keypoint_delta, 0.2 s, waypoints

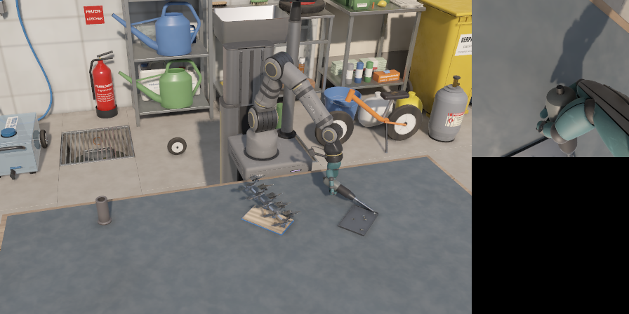R 366 1033 1470, 0 63 -77, 23 75 62, 3, tips 13 28 103, 17 45 104, 3 42 103. Base. Camera 1843, 1 52 86, 100 -1 0

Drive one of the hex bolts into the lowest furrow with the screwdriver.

R501507503502504503500497498t500503499i500498499m501498498 B500500500
